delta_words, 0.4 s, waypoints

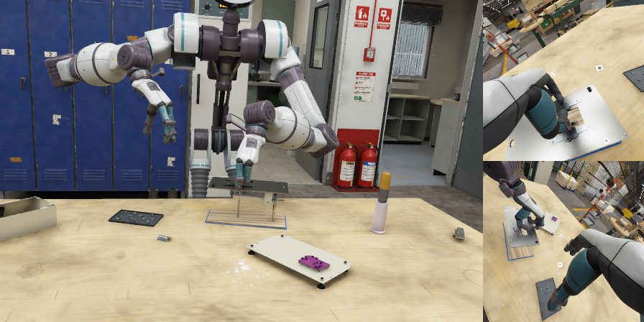R -246 257 1342, 0 100 0, 66 0 -75, 119, tips 21 -14 152, 30 130 154, 6 130 154. L 18 409 1322, -13 99 5, 2 -5 100, 7, tips 24 -38 133, 26 -78 136, 9 -53 90. Base. Camera 532, 2 24 97, 100 -6 0

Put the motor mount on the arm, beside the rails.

R right 0t500500500i500500500m500500500 L up 3 open 1t500500500i500500500m500499502
